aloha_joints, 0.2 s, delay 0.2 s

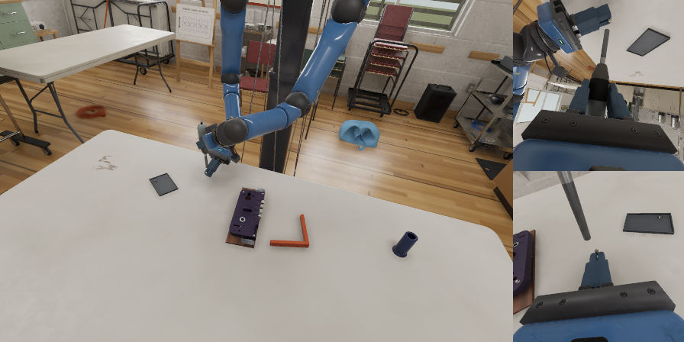R joints -27 -21 93 -69 -36 -94, 453 -167 44, 88 -18 -45, -21 -98 -2, 2. L joints -25 31 68 53 -100 -83, 477 -164 210, -40 -67 -62, 88 -47 -6, 34. Torso joints 727. Base. Camera 1161 206 724, -75 -18 -64, -30 95 8
[-0.439, 0.535, 1.187, 0.918, -1.740, -1.441, 0.36, -0.464, -0.360, 1.617, -1.212, -0.628, -1.643, 0.02, 0.727, 0.000, 0.000, 0.000]

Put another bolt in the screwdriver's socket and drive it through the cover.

[-0.441, 0.535, 1.139, 0.916, -1.709, -1.482, 0.26, -0.479, -0.361, 1.606, -1.260, -0.630, -1.601, 0.00, 0.727, 0.000, 0.000, 0.000]
